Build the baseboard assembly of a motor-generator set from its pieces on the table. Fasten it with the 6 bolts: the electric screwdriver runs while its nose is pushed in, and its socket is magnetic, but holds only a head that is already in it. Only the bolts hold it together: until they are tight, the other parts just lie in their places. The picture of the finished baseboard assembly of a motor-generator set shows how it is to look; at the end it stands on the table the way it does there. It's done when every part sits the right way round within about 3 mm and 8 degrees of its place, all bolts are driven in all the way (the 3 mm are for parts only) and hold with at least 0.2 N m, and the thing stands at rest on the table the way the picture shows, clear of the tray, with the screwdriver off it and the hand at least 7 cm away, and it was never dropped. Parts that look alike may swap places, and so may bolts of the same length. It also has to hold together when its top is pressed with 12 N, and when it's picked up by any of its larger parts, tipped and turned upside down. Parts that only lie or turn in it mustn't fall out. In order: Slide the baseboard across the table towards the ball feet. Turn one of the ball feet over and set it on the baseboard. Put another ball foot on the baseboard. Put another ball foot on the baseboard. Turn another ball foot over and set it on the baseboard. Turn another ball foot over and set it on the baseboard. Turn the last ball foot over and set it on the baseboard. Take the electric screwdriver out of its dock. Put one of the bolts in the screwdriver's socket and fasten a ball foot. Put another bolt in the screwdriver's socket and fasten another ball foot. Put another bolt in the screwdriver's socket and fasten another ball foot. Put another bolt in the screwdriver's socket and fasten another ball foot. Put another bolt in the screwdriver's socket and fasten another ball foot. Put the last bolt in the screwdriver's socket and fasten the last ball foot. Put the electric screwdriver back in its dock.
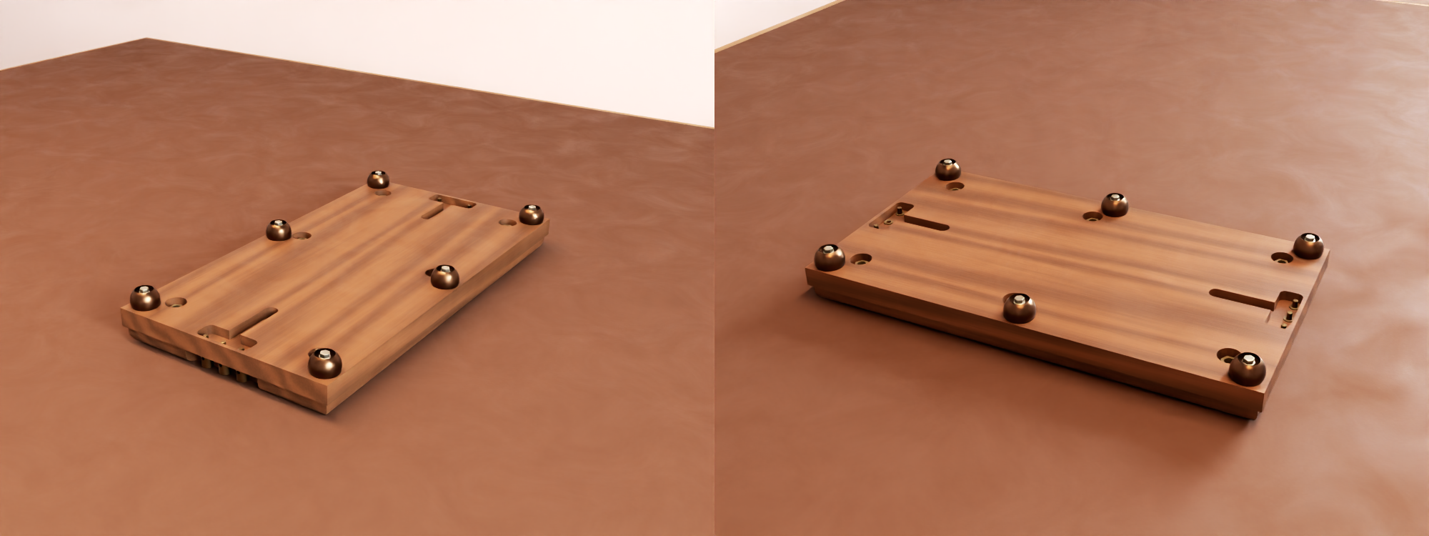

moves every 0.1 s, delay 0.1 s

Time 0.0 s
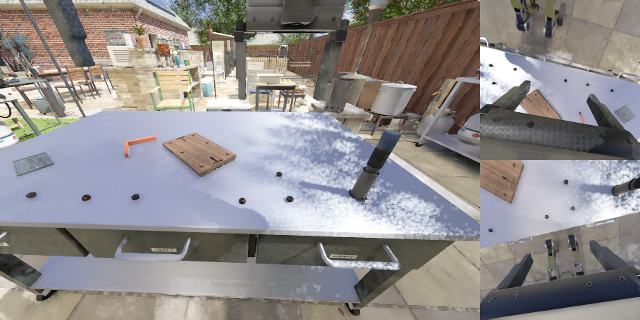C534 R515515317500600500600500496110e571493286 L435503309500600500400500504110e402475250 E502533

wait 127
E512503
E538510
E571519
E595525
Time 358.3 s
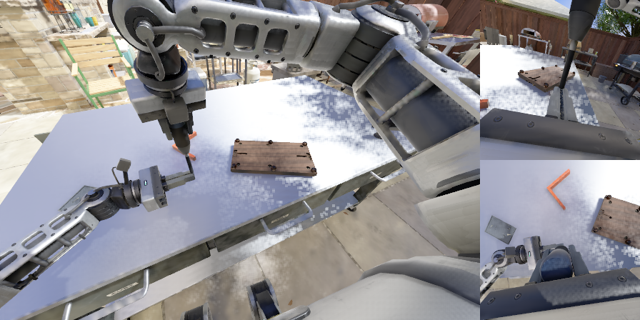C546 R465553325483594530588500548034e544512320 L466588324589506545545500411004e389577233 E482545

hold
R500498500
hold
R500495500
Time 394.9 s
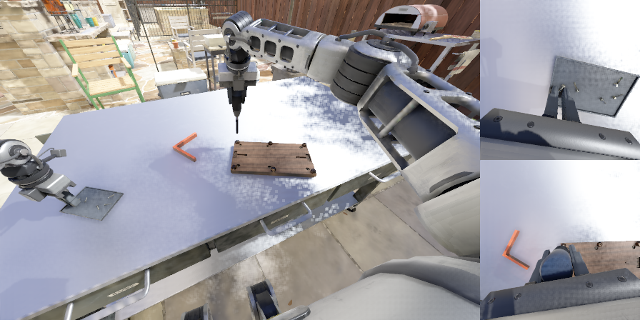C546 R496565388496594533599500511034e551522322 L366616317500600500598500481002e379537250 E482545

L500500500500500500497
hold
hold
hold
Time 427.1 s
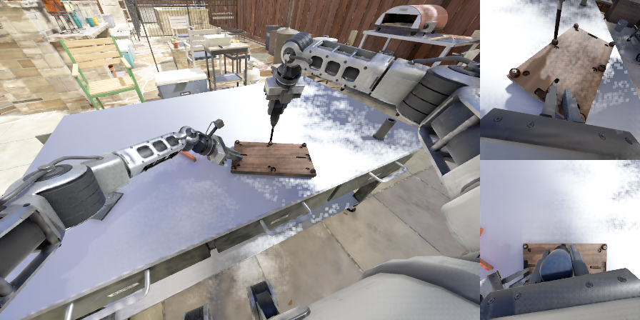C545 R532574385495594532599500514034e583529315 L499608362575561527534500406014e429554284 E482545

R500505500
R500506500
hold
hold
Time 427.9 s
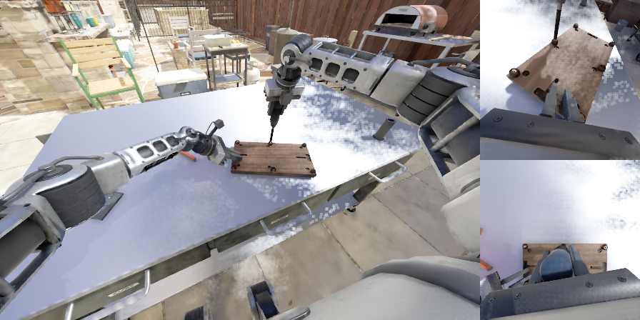C545 R532575385495594533599500514034e583530315 L499608362575561527534500406014e430554285 E482545

R500506500
hold
hold
R500506500 L500501501
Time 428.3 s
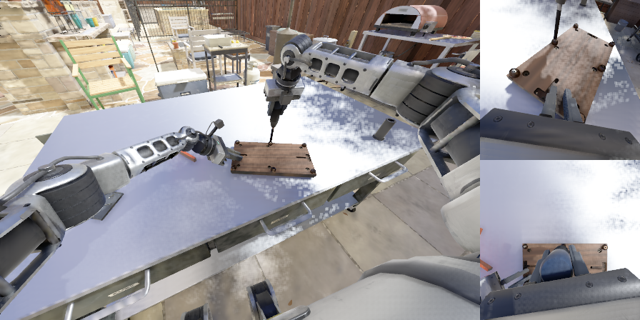C545 R532575385495594533599500514034e583530315 L499608362575561527534500406014e430554284 E482545

hold
hold
R501506500
R501507500
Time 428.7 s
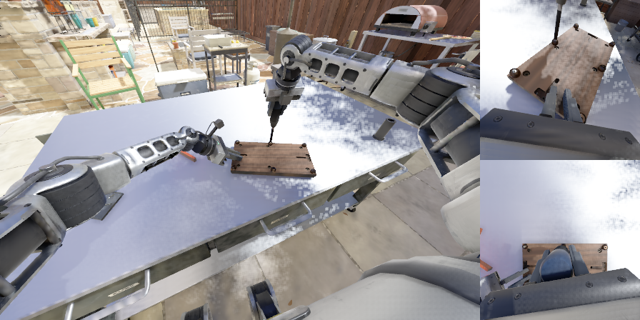C545 R532575385495594533599500514034e583530315 L499608362575561527534500406014e430554285 E482545

hold
hold
hold
hold
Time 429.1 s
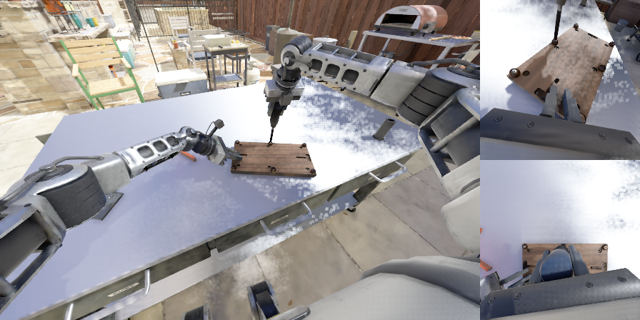C545 R532575385495594533599500514034e583530315 L499608362575561527534500406014e430554285 E482545

hold
R500507500
hold
hold
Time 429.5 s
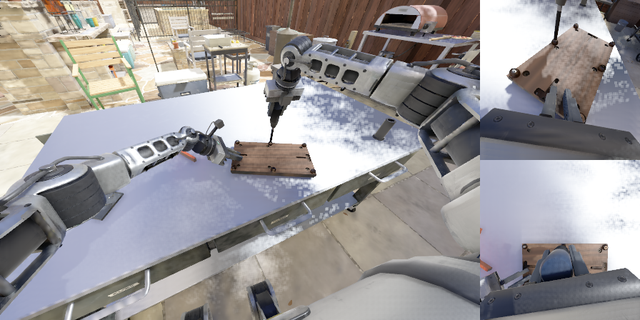C545 R532576385495594533599500514034e583530315 L499608362575561527534500406014e430554285 E482545

hold
hold
hold
hold
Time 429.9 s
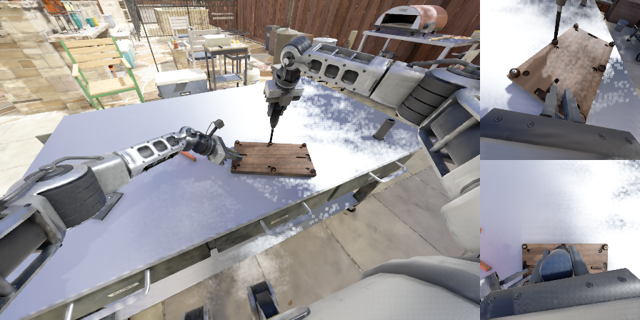C545 R532576385495594533599500514034e583530315 L499608362575561527534500406014e430554285 E482545

hold
R501507500
hold
hold
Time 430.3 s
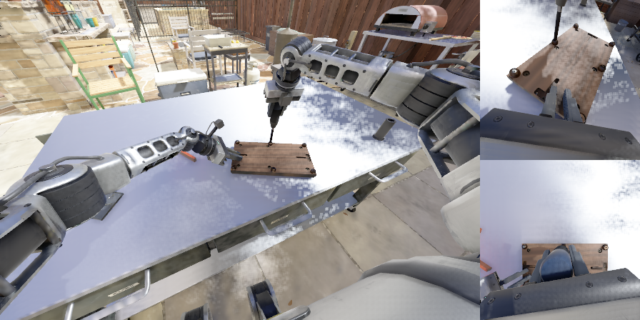C545 R532576385495594533599500514034e583530315 L499608362575561527534500406014e430554285 E482545

hold
hold
hold
R500507500
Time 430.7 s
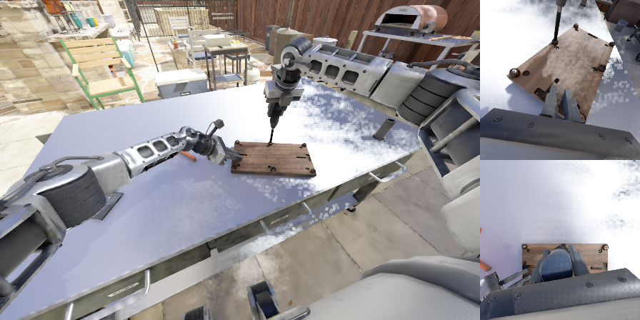C545 R532576385495594533599500514034e583530315 L499608362575561527534500406014e430554285 E482545

hold
hold
hold
hold
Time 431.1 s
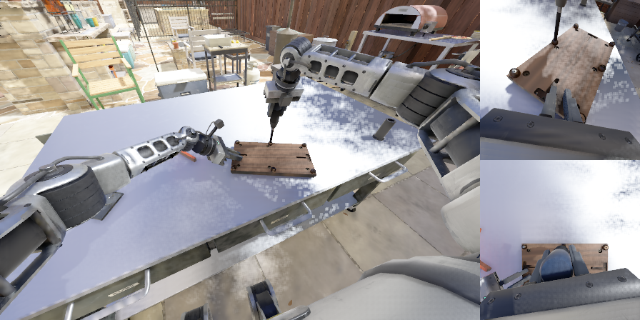C545 R532576385495594533599500514034e583530315 L499608362575561527534500406014e430554285 E482545

hold
hold
R501507500
hold
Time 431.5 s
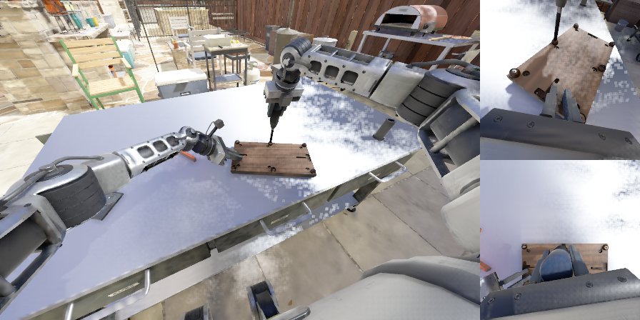C545 R532576385495594533599500514034e583530315 L499608362575561527534500406014e430554285 E482545

hold
hold
hold
hold
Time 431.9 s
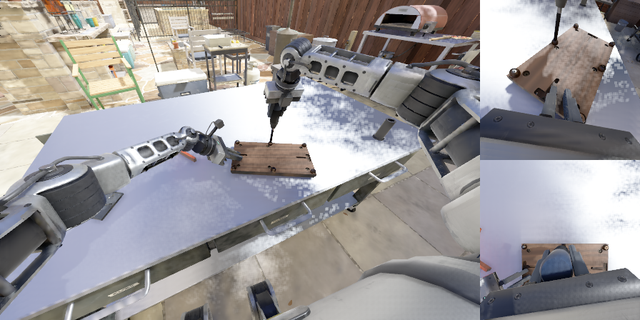C545 R532576385495594533599500514034e583530315 L499608362575561527534500406014e430554285 E482545

hold
hold
hold
R500507500
Re497521501
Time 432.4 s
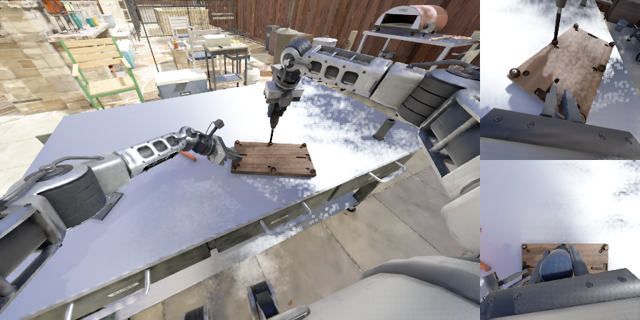C545 R532576385495594533599500514034e583530315 L499608362575561527534500406014e430554285 E482545

Le500500500
Re499508500
hold
hold
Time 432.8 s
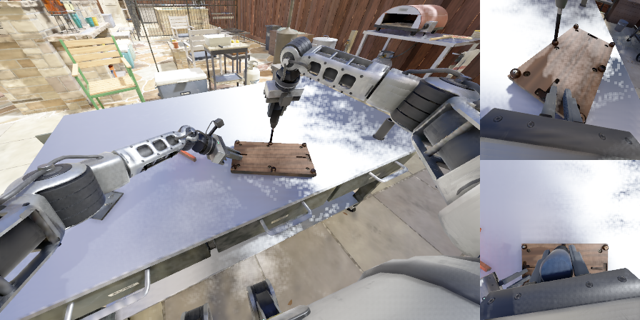C545 R532577385495594533599500514034e583535315 L499609362575561527534500406014e430554285 E482545

hold
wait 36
R501505500
R501504500 L500503500
R501502500 L500504500
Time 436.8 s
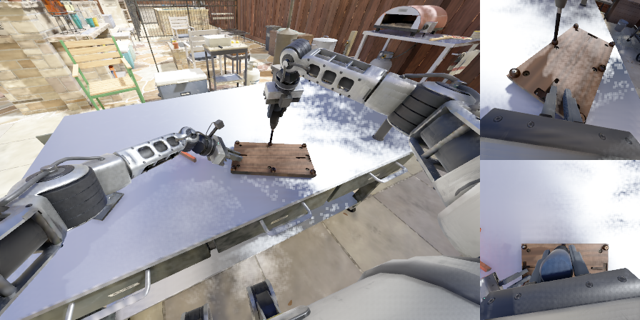C545 R532577385495594533599500514034e583535315 L499609362575561527534500406014e430554285 E482545

R501500500
R501498500
R500495500
R500491500
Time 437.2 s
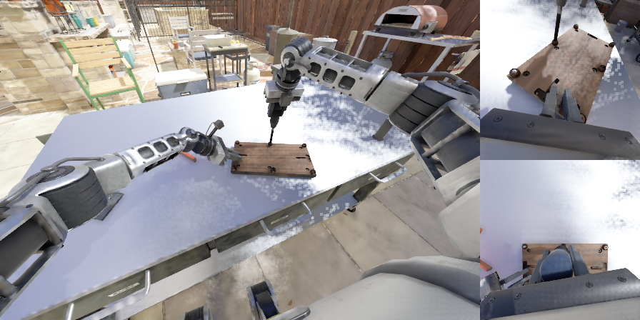C545 R532576385495594533599500514034e583535315 L499609362575560527534500406014e430555284 E482545

R500487500
R500486499 L499501499
R500483499 L499495500
R500482499 L494487498501501502500
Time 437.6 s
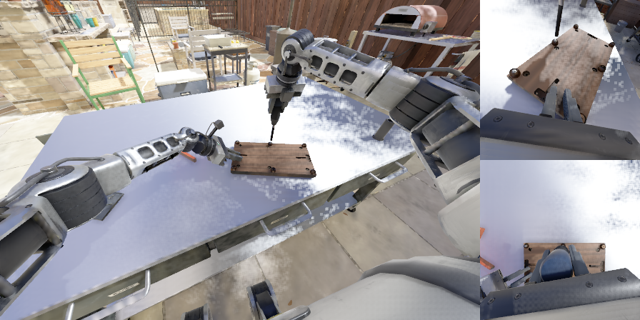C546 R532571385495595532599500514034e582532315 L499608362575560527534500406014e429554284 E482545

R499485500 L483481494503503505500
R499490501 L470484490504506508500
L460491487505508511500
L454496486506510512500
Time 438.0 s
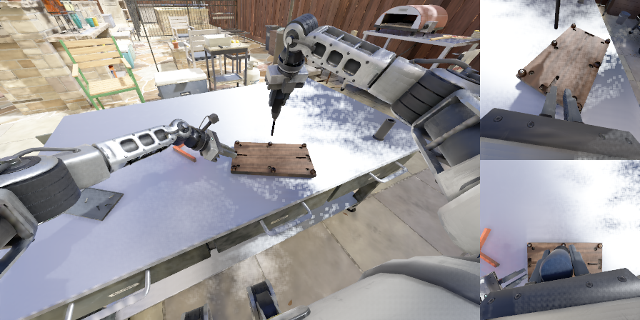C546 R532566385496594532599500514034e581530316 L492602360572565526529506405014e420548283 E482545

R500499499 L452496486506511512500
L452495486505511512500
L452494485504511512500
L453495485504512512504
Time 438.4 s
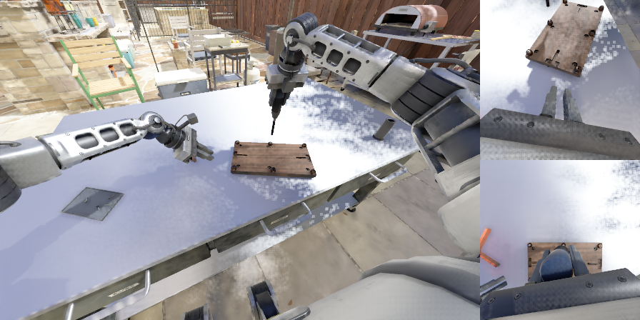C546 R532565385495594532599500514034e582530315 L468600353561576522510520402014e404540277 E482545

L454497485504512512500
L455498485503512512497
L455497485503513511500e484487488
L455497485503513511500
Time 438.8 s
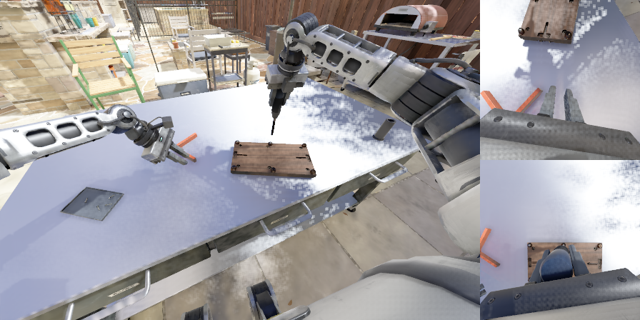C546 R532565385495594532599500514034e582530315 L450598347551584517490525404014e397536272 E482545

L455498484502513511500
L455499484502513511500
L455500485502513511500
L454502485502513511504
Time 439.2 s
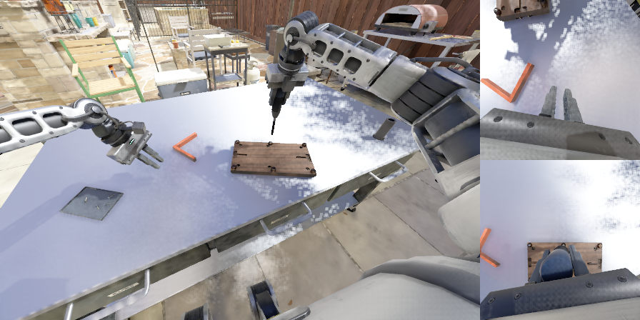C546 R532565385495594532599500514034e581530315 L428596340538592511464525410015e389531265 E482545

L454503486502513511500
L454503486501513511500
L453505485500514511500e493494490
L452505485500514511500
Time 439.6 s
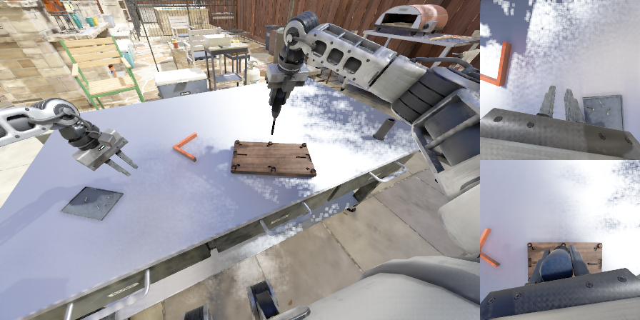C546 R532565385495594532599500514034e581530315 L407598333524597507443520420019e384529259 E482545

L452504485500514510500
L453504484498514510503
L455504484498514510500
L459505485498513509497
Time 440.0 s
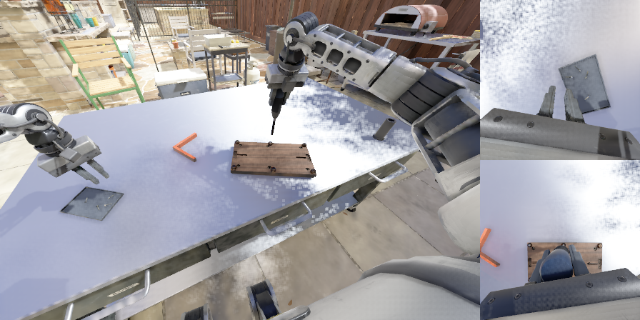C546 R532565385495594532599500514034e582530315 L386600327510599501425508435022e381529255 E482545

L466511487498510507500
L476515491498507505500
L488515495
L497511498500501501500
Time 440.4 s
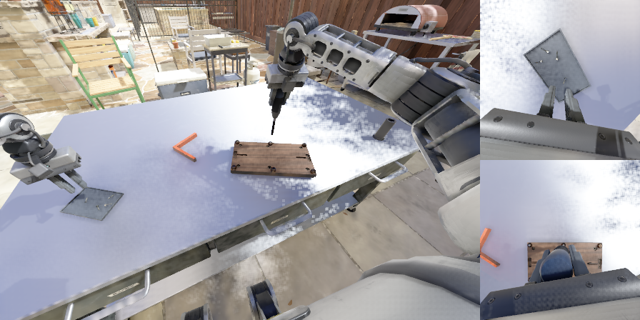C546 R532565385496594532599500514034e582530315 L373605322501600498416500446019e381531254 E482545

hold
L500501500500500500503
hold
L501500500500500500497
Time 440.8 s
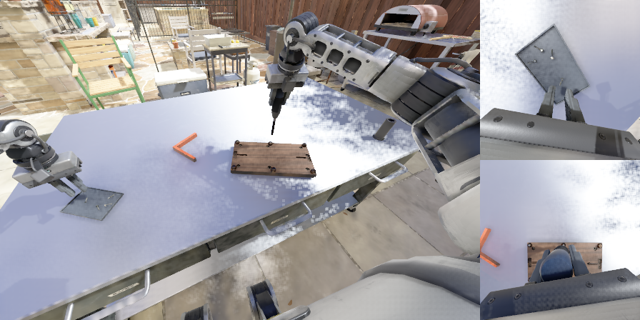C546 R532565385495594532599500514034e581530315 L372607321500600498416499446022e381532254 E482545

hold
hold
hold
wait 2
L500500500500500500503
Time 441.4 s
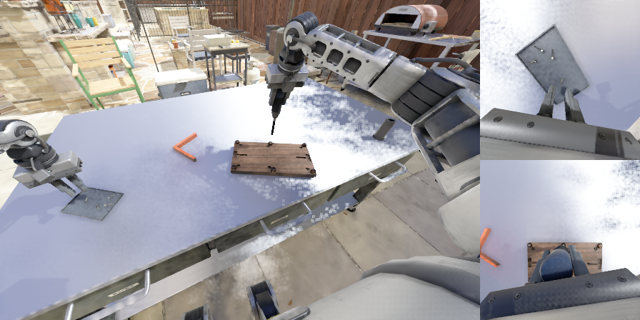C546 R532565385495594532599500514034e581530315 L373607322500600498416499446019e381532254 E482545

hold
L500500500500500500497
hold
L500500500500500500497
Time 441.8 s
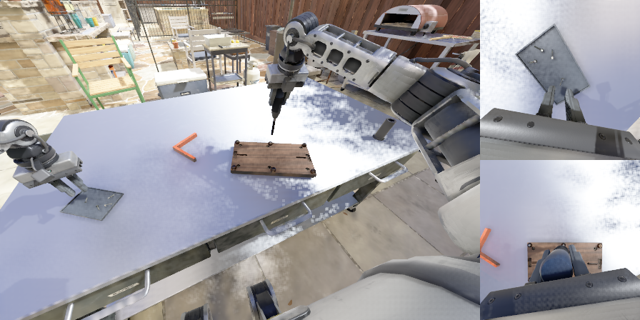C546 R532565385495594532599500514034e581530315 L372607322500600498416499446019e381532254 E482545

hold
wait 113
L499501500
L499503500
L500503500
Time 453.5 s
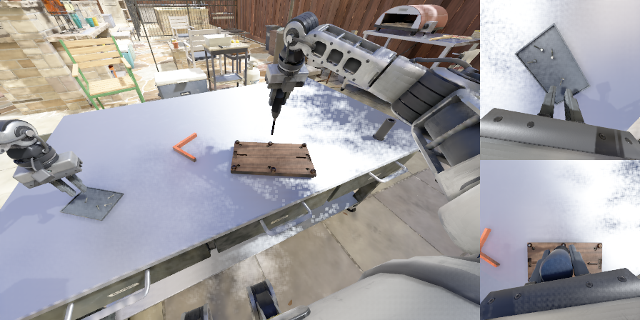C546 R532565385495594532599500514034e581530315 L372608322500600498416499446017e381532254 E482545

L500503499
L500504499501501500500
L499505499
L499505500
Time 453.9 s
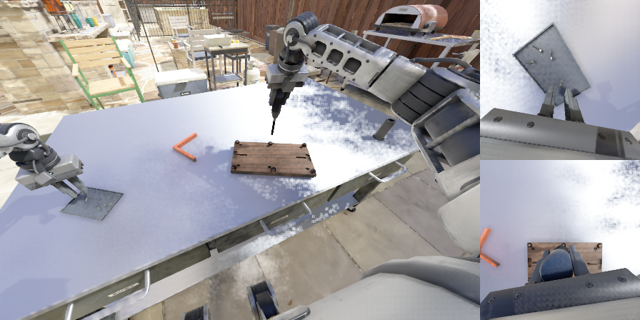C546 R532565385495594532599500514034e582530315 L372609321500600499415500447017e381533254 E482545

L499504501
L500504500500501501500
L500505500
L499506500
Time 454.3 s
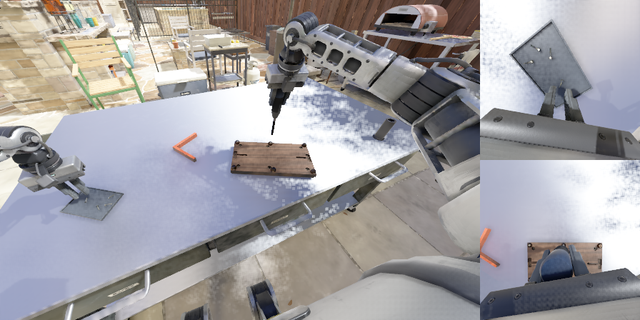C546 R532565385495594532599500514034e581530315 L372611322500600499415499448017e381534254 E482545

L499506500501501500500
L500506500
L499506500
L500505500
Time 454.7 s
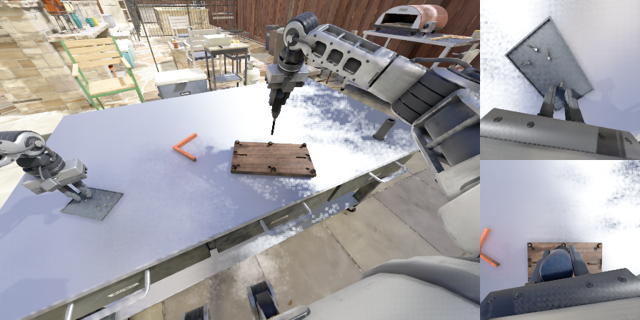C546 R532565385495594532599500514034e581530315 L372614322500600500414499448017e381535255 E482545

L500505499
L500505500
L500504500
L501503501
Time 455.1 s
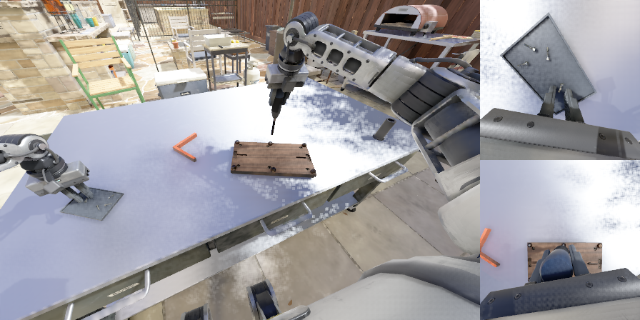C546 R532565385495594532599500514034e581530315 L372616322500600500414499448017e381536255 E482545

L501504501
L500500500
hold
hold
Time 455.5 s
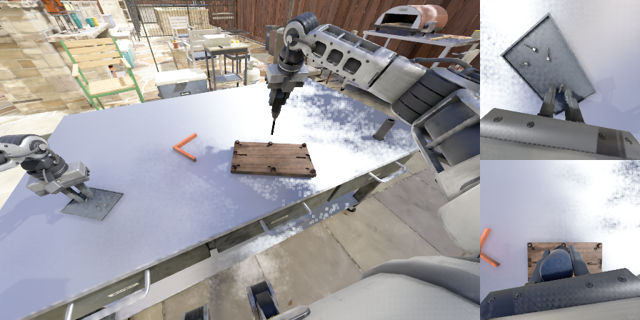C546 R532565385495594532599500514034e582530315 L372616322500600500414500448017e382536255 E482545

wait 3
L501500500500500500497
hold
L500500500500500500497
hold
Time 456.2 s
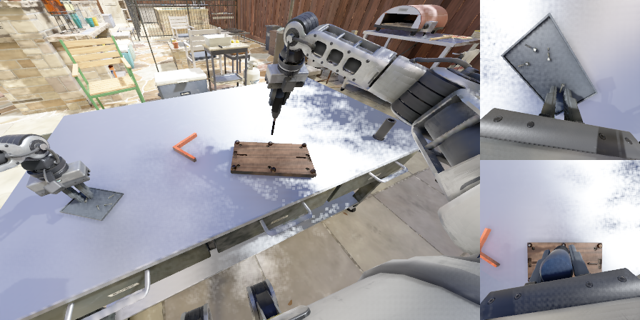C546 R532565385495594532599500514034e581530315 L372616322500600500414500448011e381536255 E482545

L500500500500500500497
hold
L500500500500500500497
hold
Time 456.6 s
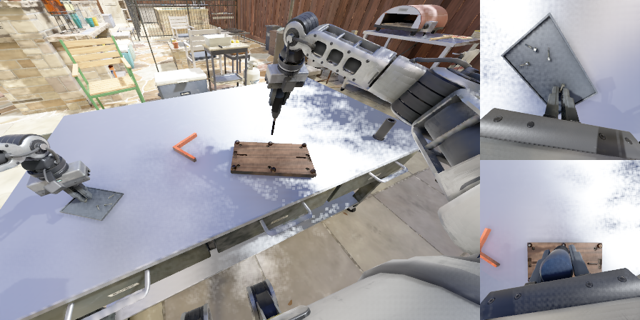C546 R532565385495594532599500514034e581530315 L372616322500600500414499448002e382536255 E482545

hold
hold
hold
hold
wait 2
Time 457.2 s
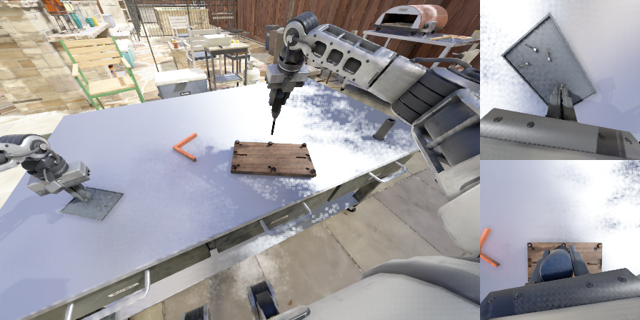C546 R532565385495594532599500514034e581530315 L372616322500600500414499448002e382536255 E482545

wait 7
R499498499 L500499500
R496497495500499500500 L501494500
R491494490 L503487500501499499500
R484490484500498500500 L510480500502495495500
R475486478500496500500 L520477501504490490500
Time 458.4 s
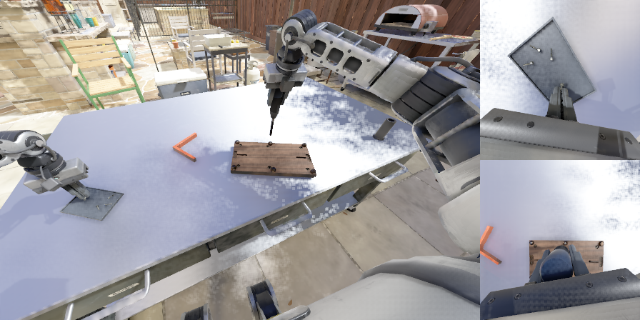C546 R528563381495594532599500516034e581530315 L374611322503600501416503445002e380534253 E482545

R469485474500495500500 L534481502506484485500
R468485471499495500500 L544486501506480480500
R468484471499495500500 L549486499504479477500
R468484471500495500500 L550485499503479475500
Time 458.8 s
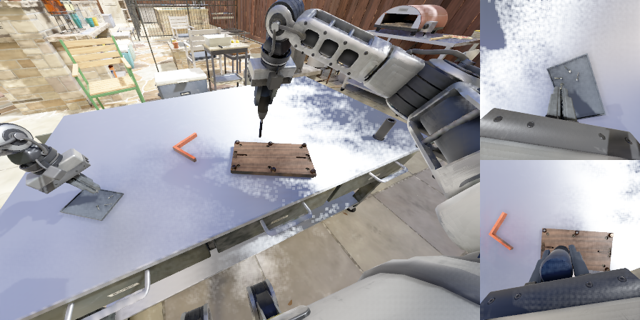C546 R515558370493595531597500522034e578528317 L389604322524596512435525429002e377533247 E482545

R467485470500495500500 L551486501501479474500
R466487468500494500500 L552488502499481473500e497506491
R465488467500494500500 L553488503497482473500
R465490466500495500500 L553487504496483472500
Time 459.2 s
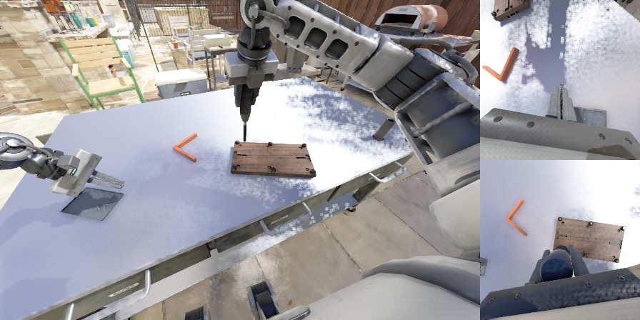C546 R499552355490595531595500531034e569524320 L415598323557578525478544413002e374537240 E482545

R465493467500495500500 L551488504496484472500
R466494468500494500500 L549490503496484472500
R466494468500494500500e475486501 L549492502495484471500
R465493468500495501500 L548494500494486471500e503523497
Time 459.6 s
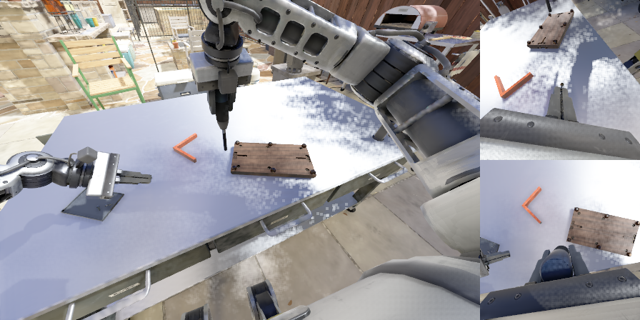C546 R483549341488595530592499539034e558520321 L437593324577551537519538409002e375544238 E482545

R465492468500495501500 L547495499493489470500
R466494469499495500500 L546495499493492470500
R471500473500495500500 L543496499493494472500
R478506479500496500500 L537496500493496476500
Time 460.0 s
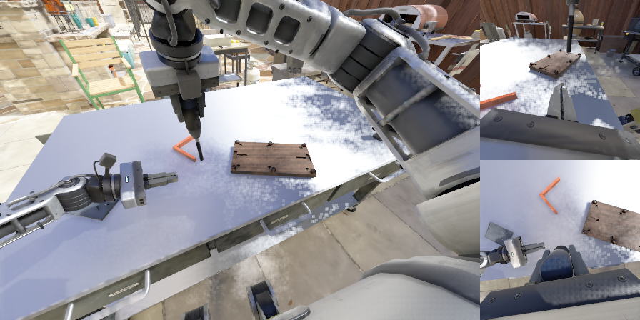C546 R468547328485595529589500546034e545516321 L458591324588519544543513410002e379558238 E482545

R488510488 L527498500495498483500
R495509496 L516499500497499490500
R499505499 L507500500499500495500
hold
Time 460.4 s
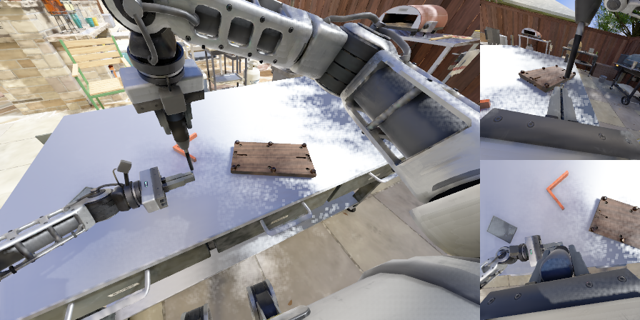C546 R465551324485595529588500547034e542518321 L466590324589506545545500411002e383566239 E482545

hold
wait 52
R500500500
R499502500
R498504501
